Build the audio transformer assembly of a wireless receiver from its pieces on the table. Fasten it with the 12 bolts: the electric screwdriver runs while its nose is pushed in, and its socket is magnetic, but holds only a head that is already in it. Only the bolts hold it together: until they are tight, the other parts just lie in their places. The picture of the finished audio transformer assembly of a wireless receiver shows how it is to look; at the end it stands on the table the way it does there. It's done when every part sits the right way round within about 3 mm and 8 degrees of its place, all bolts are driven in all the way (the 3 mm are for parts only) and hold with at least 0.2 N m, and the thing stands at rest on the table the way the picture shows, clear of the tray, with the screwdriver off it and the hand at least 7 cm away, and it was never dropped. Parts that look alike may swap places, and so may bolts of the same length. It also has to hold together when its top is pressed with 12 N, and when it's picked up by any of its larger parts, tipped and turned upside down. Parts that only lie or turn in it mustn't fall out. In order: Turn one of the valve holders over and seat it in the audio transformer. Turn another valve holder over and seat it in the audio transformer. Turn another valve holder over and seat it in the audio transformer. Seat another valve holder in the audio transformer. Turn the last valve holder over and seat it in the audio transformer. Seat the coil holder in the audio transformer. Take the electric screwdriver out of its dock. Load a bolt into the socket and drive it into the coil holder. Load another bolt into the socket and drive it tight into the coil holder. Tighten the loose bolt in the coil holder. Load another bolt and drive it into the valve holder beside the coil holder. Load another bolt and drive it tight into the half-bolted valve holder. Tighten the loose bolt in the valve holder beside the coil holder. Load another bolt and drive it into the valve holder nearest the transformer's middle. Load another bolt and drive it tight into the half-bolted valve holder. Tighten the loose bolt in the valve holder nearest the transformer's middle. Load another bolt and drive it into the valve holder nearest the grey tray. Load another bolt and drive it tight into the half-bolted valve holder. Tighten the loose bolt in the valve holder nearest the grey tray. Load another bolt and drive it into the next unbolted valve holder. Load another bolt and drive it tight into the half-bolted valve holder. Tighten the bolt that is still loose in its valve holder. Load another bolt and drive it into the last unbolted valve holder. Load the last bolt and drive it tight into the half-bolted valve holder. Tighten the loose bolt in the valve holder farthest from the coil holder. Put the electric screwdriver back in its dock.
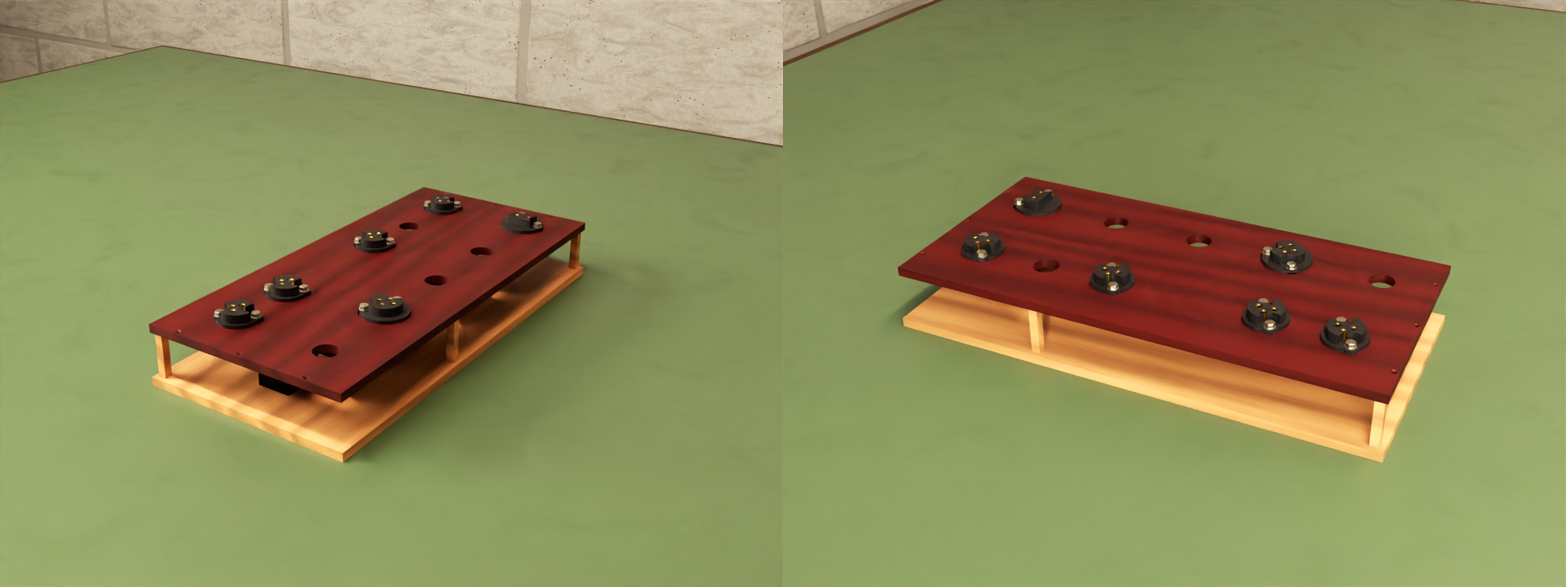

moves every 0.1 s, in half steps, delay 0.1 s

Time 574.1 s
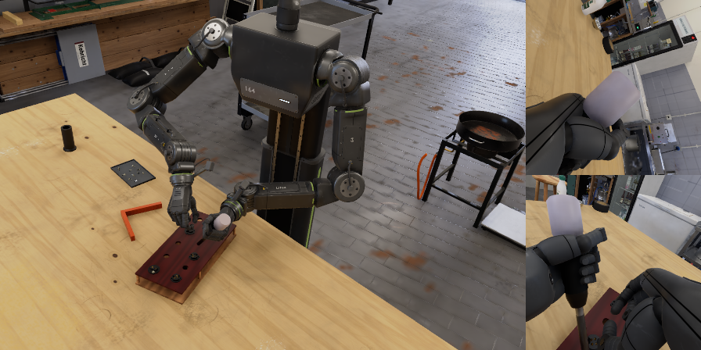C535 R467722502536593490473500404002t514529590i515551592m505536562r491534555l482533550e422679596 L471706485412474460471461588000t530447586i517470559m504471559r493475555l482476554e573701536

R427552488 L394478498468526476500l500491484
R427550490 L393482497468526476500m500491490r498490489
R428550487 L394482498466526477500
R427550488 L394482500467526479500
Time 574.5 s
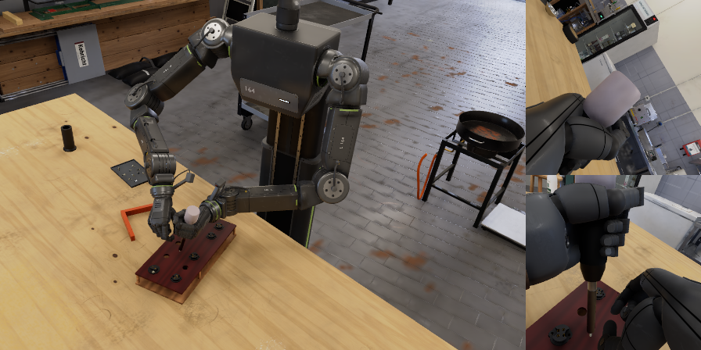C535 R454731499536593490473500404002t514529590i515551592m505536562r491534555l482533550e420678597 L452703485405478478481483597000t530447586i517470559m504471559r492475556l482475554e561698529

R427550486 L401482499468524478500
R426550484 L410488499472522481500
R427550481 L429498498478518484500
R427552481 L450510499485512488500m501492489
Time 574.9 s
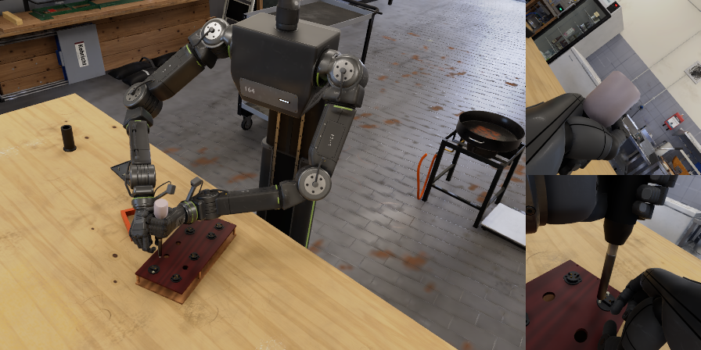C535 R443739497537593490473500404002t514529590i515551592m505536562r491534555l482533550e420676594 L437701485401485493492501600000t529447586i516470559m504471559r492475556l482475554e547692523

R426550482 L473520500r499491488l499492484
R431546484 L489524501
R444536488 L498522501
R461526493 L501516502
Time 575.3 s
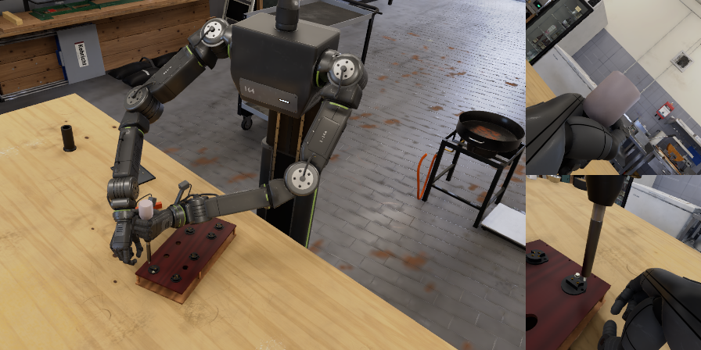C535 R429749493537592490474501404002t514529590i515551592m505536562r491534555l482533550e422676587 L428703486400491501500510599000t529447586i516470559m505471559r492475555l482476554e540689521

L501510502
Lm500491490
Li502491488r500490488l500491484
L503498501499500498500
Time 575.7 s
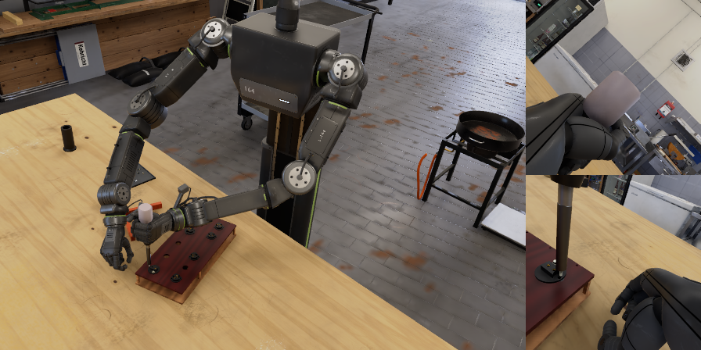C535 R424752492537593490473500404002t514529590i515551592m505536562r491534555l482533550e425677584 L427706486400491501500510599000t529447586i516470559m505471559r492475555l482476554e538688522

R503498501 Lm499491490
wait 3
L503496501499500498500
Li501491488
hold
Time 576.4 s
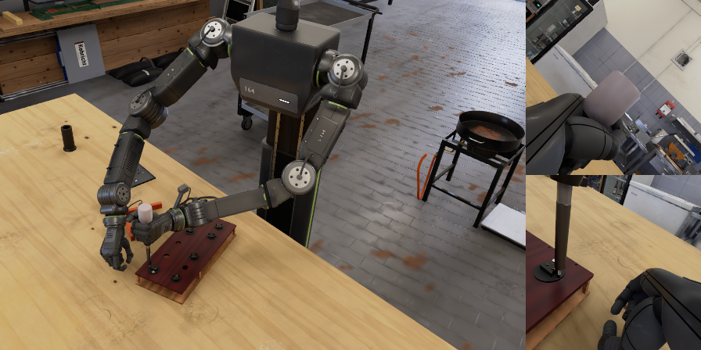C535 R423752492536593490473500404002t514529590i515551592m505536562r491534555l482533550e425677584 L427706486400492501500511599000t530447586i517470559m504471559r493475555l482476554e538688522

Lr499490489
hold
hold
hold
Lm500492490r498491488
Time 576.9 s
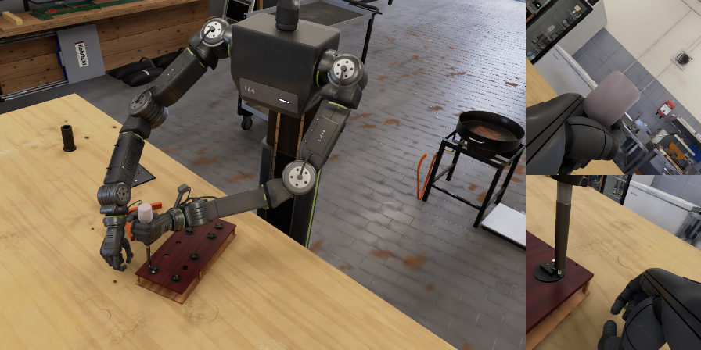C535 R424752492536593490473500404002t514529590i515551592m505536562r491534555l482533550e425677584 L427706486400492501500511599000t530447586i517470559m504471559r493474556l482476554e538688522

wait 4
Ll500491484
hold
Lm501492489r499490488
L503500501
L502504504
hold
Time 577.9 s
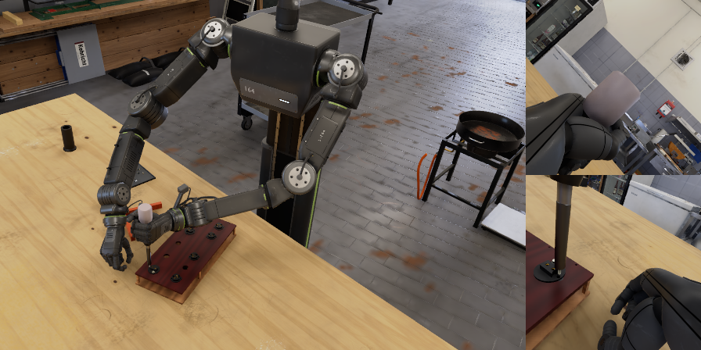C535 R424752492536593490473500404002t514529590i515551592m505536562r491534555l482533550e425677584 L427706486400492501500511599000t530447586i517470559m505471559r492475555l482476554e538688522

L502502504r500490488
L504500503i501490488m500491490
L504500503
hold
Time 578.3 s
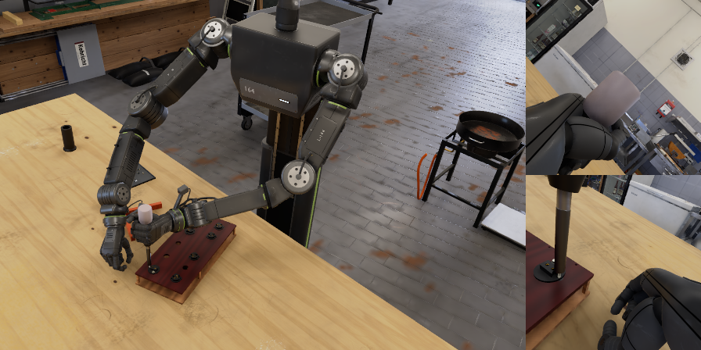C535 R423752492536593490473500404002t514529590i515551592m505536562r491534555l482533550e425677584 L427707486400492501500511599000t530447586i516470559m505471559r493475555l482476554e538688522

hold
L502498499m499492490
L502500499
Lr499490488
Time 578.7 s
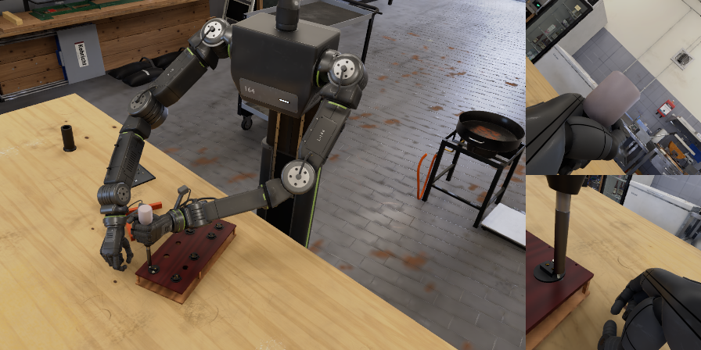C535 R424752492536593490473500404002t514529590i515551592m505536562r491534555l482533550e425677584 L427707486400492501500511599000t529447586i516470559m505471559r493475555l482476554e538688522

hold
L504498503
hold
Lr498490488
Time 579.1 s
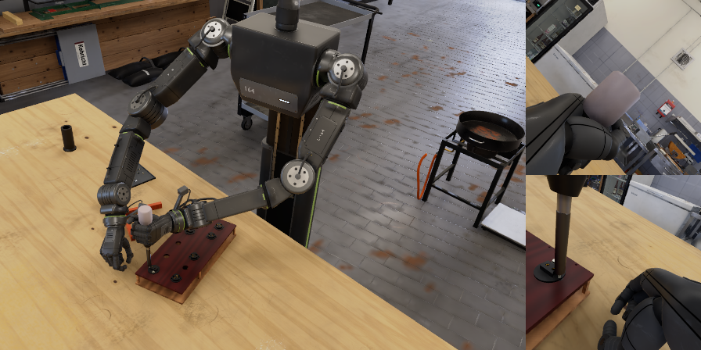C535 R424752492536593490473500404002t514529590i515551592m505536562r491534555l482533550e425677584 L427708486400492501500511599000t529447586i516470559m504471559r493475555l482476554e537688522

L501498502
hold
L501498502
hold
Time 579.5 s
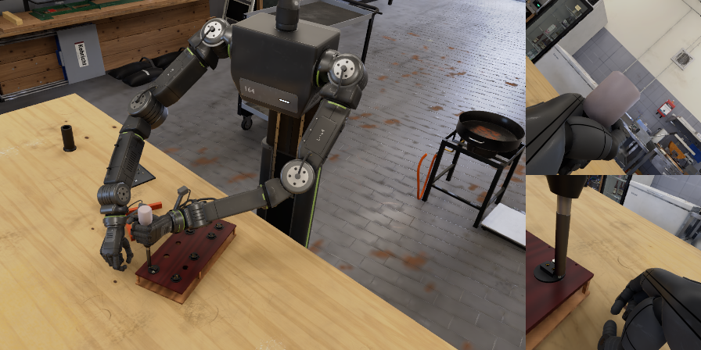C535 R424752492536593490473500404002t514529590i515551592m505536562r491534555l482533550e425677584 L427708486400492501500511599000t529447586i516470559m504471559r492475555l482476554e537688522

hold
hold
Lm500491490
hold
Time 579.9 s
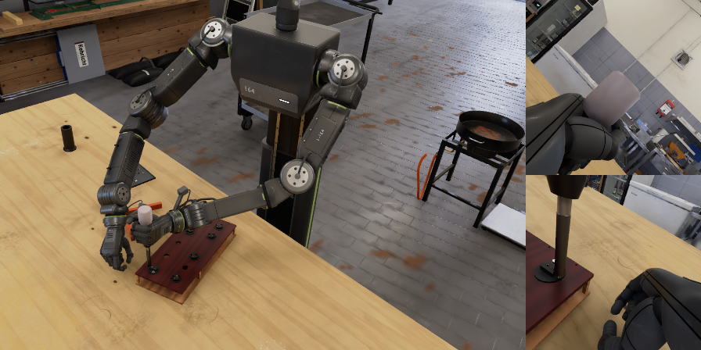C535 R424752492536593490473500404002t514529590i515551592m505536562r491534555l482533550e425677584 L427708486400492501500511599000t529447586i516470559m504471559r492475555l482476554e537688522

Lr499490488
hold
L503498501502500499500i502491488
hold
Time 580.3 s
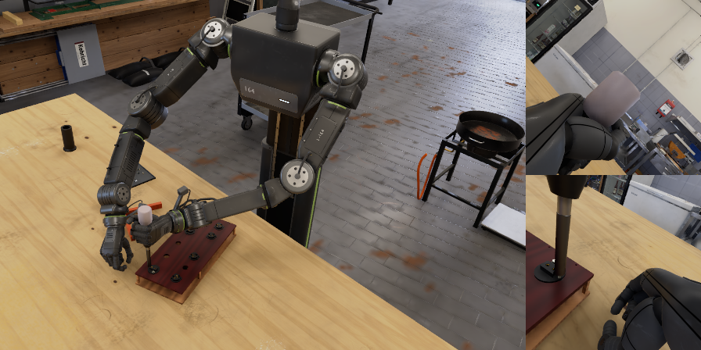C535 R424752492536593490473500404002t514529590i515551592m505536562r491534555l482533550e425677584 L427708486400492501500511599000t529447586i516470559m504471559r492475555l482476554e537688522

Lm501492490r500490488
hold
hold
hold
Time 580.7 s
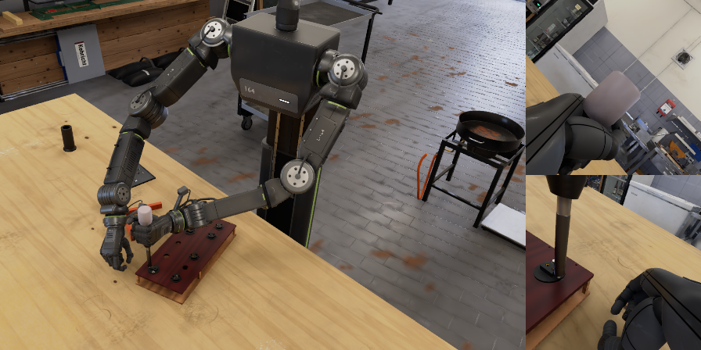C535 R424752492536593490473500404002t514529590i515551592m505536562r491534555l482533550e425677584 L427708486400492501500510599000t529447586i517470559m505471559r493475555l482476554e537688522

hold
hold
Lm499492489
hold
